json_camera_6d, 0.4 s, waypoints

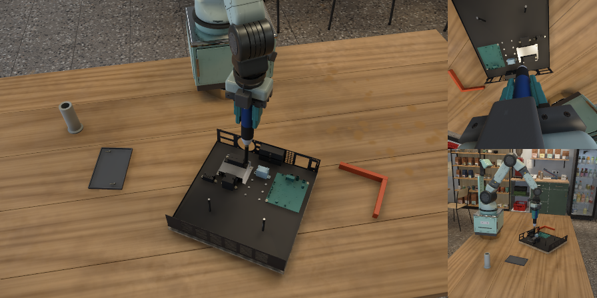R 58 -72 928, 2 63 77, -92 -29 27, 32. Camera 892, -2 -64 -76
{"arm": {"position": [0.058, -0.072, 0.928], "rotation": [-0.395, 0.715, -0.577, -0.918, -0.292, 0.267], "gripper": 0.032}}

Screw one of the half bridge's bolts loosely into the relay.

{"arm": {"position": [0.058, -0.069, 0.928], "rotation": [-0.016, 0.773, -0.634, -1.000, 0.001, 0.026], "gripper": 0.001}}
